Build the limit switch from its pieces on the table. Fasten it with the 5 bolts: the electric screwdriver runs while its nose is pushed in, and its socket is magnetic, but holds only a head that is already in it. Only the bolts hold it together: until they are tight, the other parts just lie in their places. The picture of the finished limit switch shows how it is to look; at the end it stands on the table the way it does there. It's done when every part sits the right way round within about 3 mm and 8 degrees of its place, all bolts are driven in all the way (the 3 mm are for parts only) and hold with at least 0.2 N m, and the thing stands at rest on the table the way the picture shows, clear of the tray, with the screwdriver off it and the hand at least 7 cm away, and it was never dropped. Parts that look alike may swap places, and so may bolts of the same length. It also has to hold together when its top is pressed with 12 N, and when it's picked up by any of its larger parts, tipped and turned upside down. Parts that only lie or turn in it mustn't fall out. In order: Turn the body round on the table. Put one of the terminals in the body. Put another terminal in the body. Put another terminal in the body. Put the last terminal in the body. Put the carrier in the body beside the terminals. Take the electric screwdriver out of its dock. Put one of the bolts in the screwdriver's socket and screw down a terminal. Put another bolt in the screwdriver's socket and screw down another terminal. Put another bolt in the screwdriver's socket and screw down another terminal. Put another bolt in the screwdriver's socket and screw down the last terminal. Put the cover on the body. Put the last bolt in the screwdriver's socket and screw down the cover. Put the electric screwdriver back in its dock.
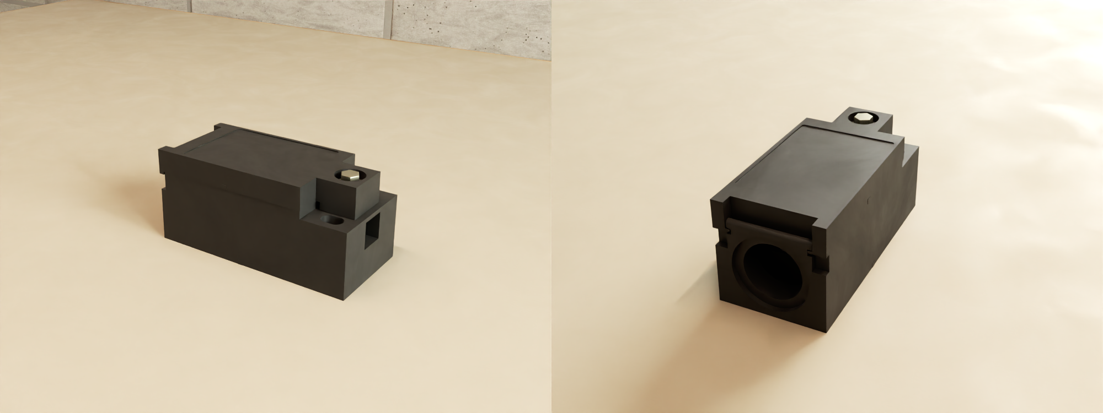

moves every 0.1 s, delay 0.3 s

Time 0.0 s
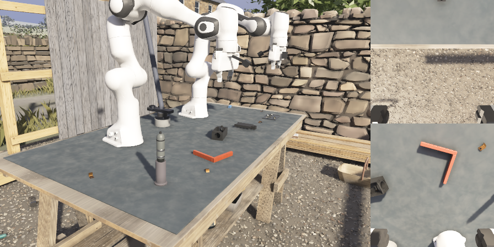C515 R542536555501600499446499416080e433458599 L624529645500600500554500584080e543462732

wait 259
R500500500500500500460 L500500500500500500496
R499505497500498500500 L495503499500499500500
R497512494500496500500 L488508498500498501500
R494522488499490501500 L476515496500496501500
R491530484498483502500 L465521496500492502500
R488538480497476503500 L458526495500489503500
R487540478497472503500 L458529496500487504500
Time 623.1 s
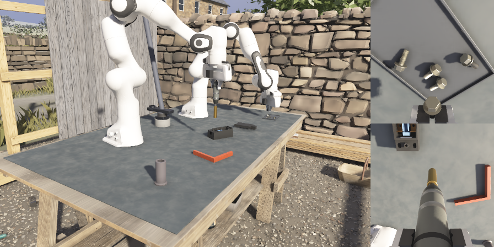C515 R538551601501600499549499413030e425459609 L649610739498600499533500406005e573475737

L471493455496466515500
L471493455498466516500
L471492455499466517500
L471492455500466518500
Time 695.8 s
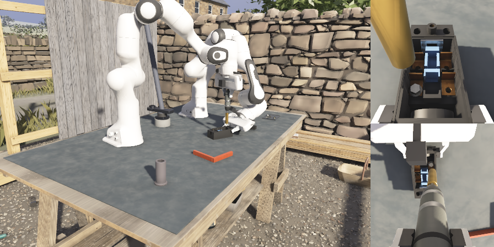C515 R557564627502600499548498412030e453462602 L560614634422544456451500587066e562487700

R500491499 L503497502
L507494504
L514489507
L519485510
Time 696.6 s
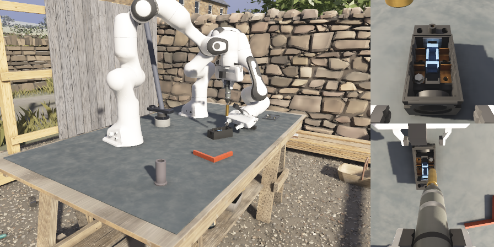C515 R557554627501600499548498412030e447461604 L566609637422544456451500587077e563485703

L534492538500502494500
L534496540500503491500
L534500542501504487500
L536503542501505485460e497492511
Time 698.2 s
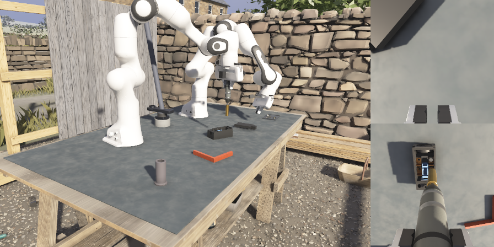C515 R557554627501600499548498412030e447461604 L621606703457587476482518597010e563472726

L533506542506508485500
L534508543506509485500e511508497
L534510543506509486500
L534511542506508487500
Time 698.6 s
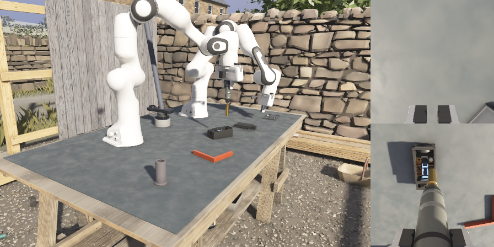C515 R557554627501600499548498412030e447461604 L634607721474595485497515599010e565472729

L532512541506507488500
L529514539505506490500
L523513532504504493500
L516510523503502495500
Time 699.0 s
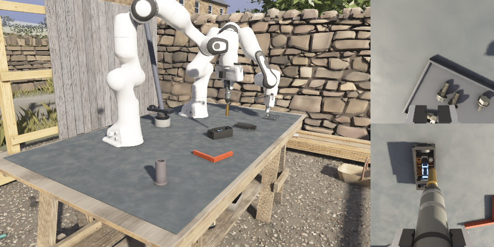C515 R557554627501600499548498412030e447461604 L649612741492600496512505599010e573477729

L510505511
L504502504
hold
hold
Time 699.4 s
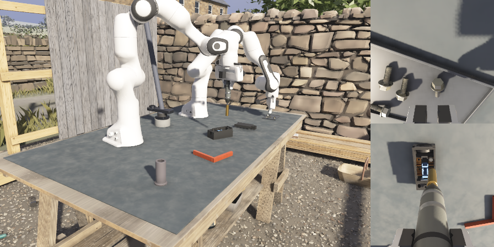C515 R557554627501600499548498412030e447461604 L656616751499600500516500599010e579482731

L500501500
hold
hold
hold
hold
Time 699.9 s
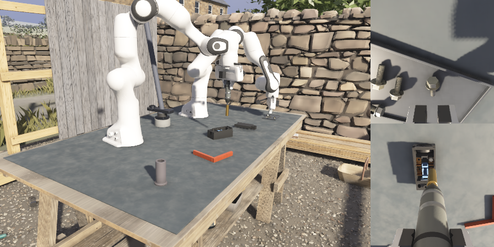C515 R557554627501600499548498412030e447461604 L656616751500600500516500599010e579482731

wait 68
L500503500500499500500
L500506500
L501508501500499500500
L502508501500499500500
L500508501
L498508500
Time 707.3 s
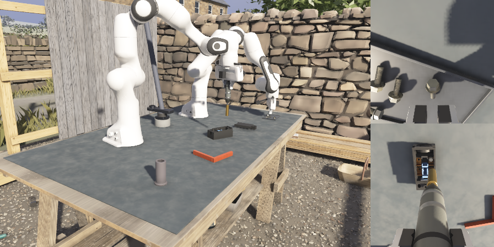C515 R557554627501600499548498412030e447461604 L656618751500600500515500599010e580483730

L498506500
L498504500
L498502501
L499502500
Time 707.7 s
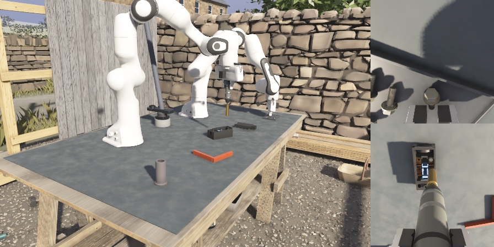C515 R557554627501600499548498412030e447461604 L656621751499600500515500599010e582485730

hold
hold
L500500500500500500490
hold
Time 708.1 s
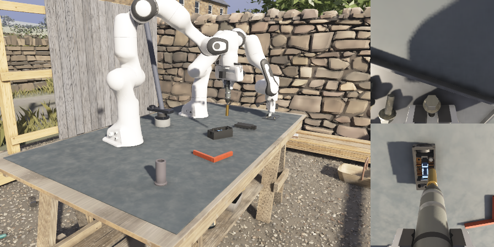C515 R557554627501600499548498412030e447461604 L656622751500600500515500599010e582485730

hold
hold
hold
hold
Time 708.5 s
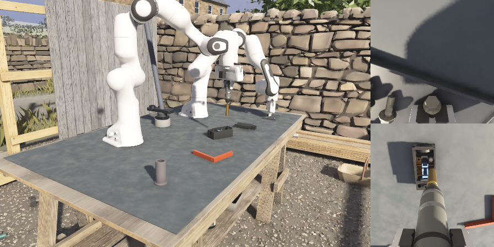C515 R557554627501600499548498412030e447461604 L656622751500600500515500599005e583486730

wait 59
L500499500
L500496500
L498491498
L494484493
L488478485
L481474473499500501500
L475476464498498502500
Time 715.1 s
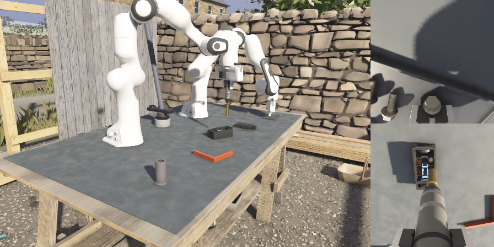C515 R557554627501600499548498412030e447461604 L655620751500600500515500599005e581484730

L472481460496496504500
L469486459494493507500
L467488459490491510500
L467488458488489512500
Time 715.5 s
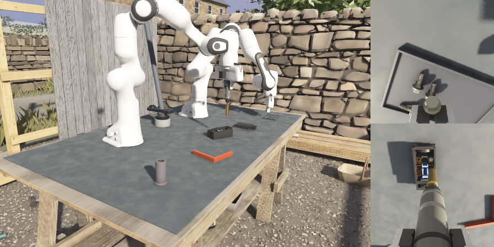C515 R557554627501600499548498412030e447461604 L647610739499600498512502599005e568474729

L467489458487487513500
L467491456487487514500
L466492455488488515500
L466492453488488515500
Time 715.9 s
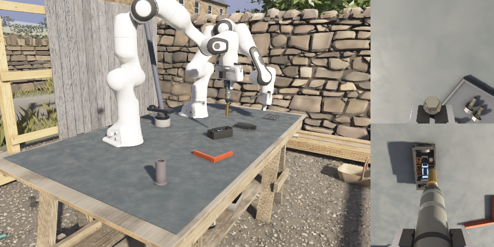C515 R557554627501600499548498412030e447461604 L635605724489598486500514599005e562469731

L465492454489488516500
L465492456489488517500
L465492457489489517500
L465493457490490517500
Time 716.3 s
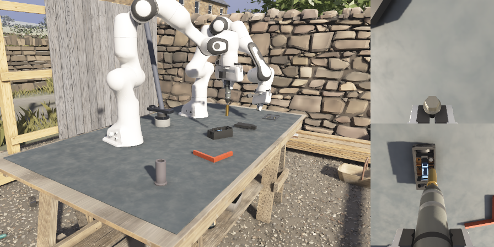C515 R557554627501600499548498412030e447461604 L621602706475591467477528593005e557467733

L466493457490490518500
R501498500 L467492457490491519500
R502494502 L467492458491491519500
R504488504 L467494458492492519500
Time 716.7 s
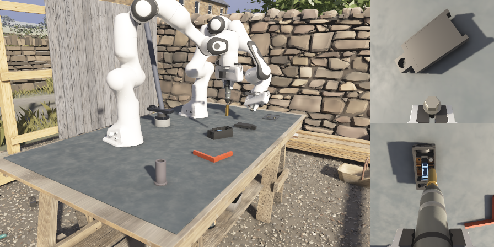C515 R557554627501600499548498412030e447461604 L607599688462577449456533583005e555466732

R509479509 L467495458492492520500e504507483
R514474513 L467495458491493521500
R517473517 L468493458492493521500
R519477520501500501500 L468492459492494520500
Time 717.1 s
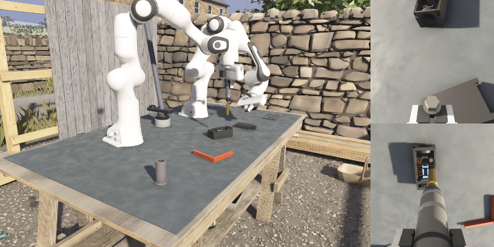C515 R558552627501600499548498412030e447461604 L593596670451559436437528573005e555467729

R520483523 L470491460493495520500
R518491523 L474492465494496518500
R513497520 L480493474495498514500
R509500513 L487495484496498509500
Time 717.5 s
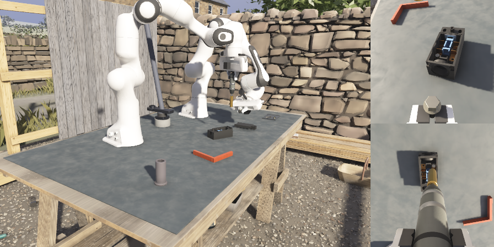C515 R564542634501600499548499412030e452462603 L579593653444536425424514564005e557470722

R505500506
L499500498
hold
hold
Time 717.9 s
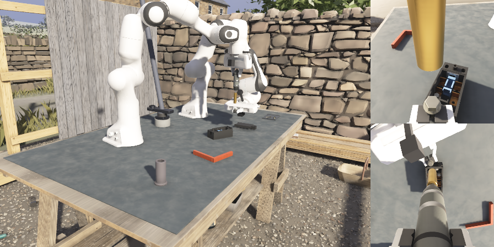C515 R570540642500600499548499412030e459465603 L571590642441520421420503560005e558473717

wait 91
R500501500
R499504501
R499509501499500500500
R498511501499500499500
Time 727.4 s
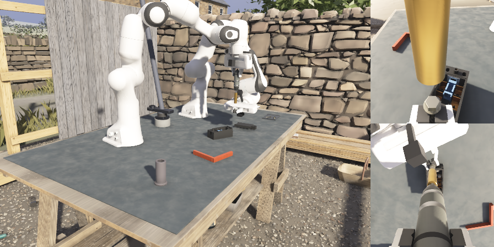C515 R571540642501600500548499412030e460465603 L570590641442519421420502560005e559473717

R499512500
R499510500500500499500
R500508499
R500505499 L500499500
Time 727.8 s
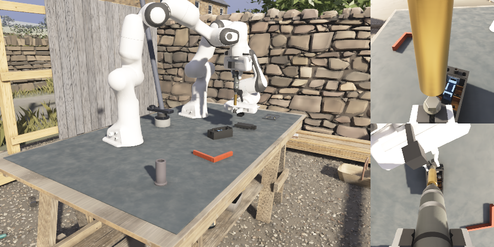C515 R570543643501600499548498412030e460465603 L570590641442519421420502560005e559473717

R500502499
hold
hold
hold
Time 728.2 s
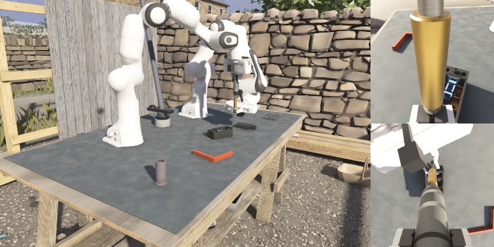C515 R570547642502600499548498412030e461465602 L570590641442519421420502560005e559473717

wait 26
R500499500501500499500
hold
R499500500500500500500
R499503500
R499505500
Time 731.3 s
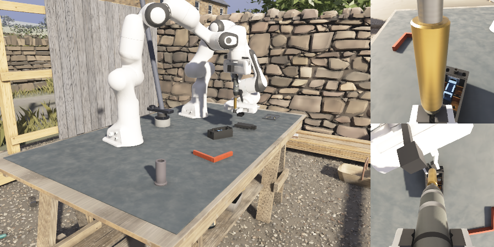C515 R570547642502600499548498412030e460465602 L570590641442519421420502560005e559473717

R499506500
R499506499
R498506500
L500498500
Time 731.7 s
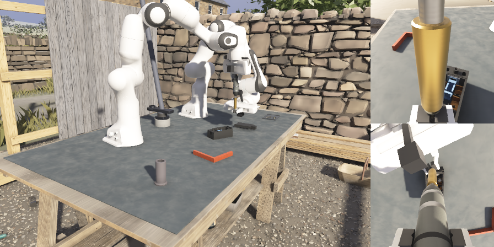C515 R570547642502600499548498412030e460465602 L570590641442519421420502560005e559473717

hold
hold
hold
hold
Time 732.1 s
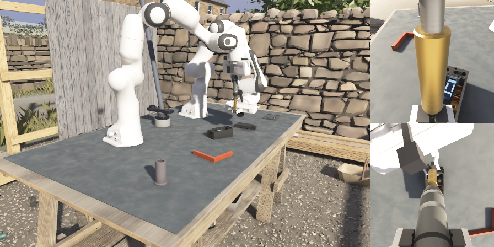C515 R569549642503600499548498412030e460465603 L570590641442519421420503560005e559473717

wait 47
L500499500499500501519
R499501500 L501500500
R500500500 L501500500500500500500
R501499499 L501500500
hold
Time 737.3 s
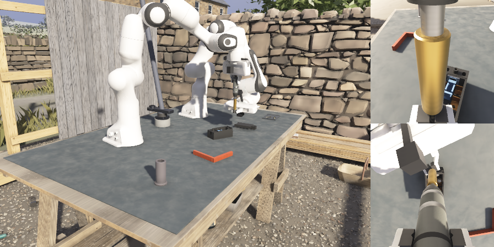C515 R569549642503600499548498412030e460465603 L570590641442519421420502560005e559473717

R500496500
R500493500
R499488499 L501500502
R497487497 L503499505
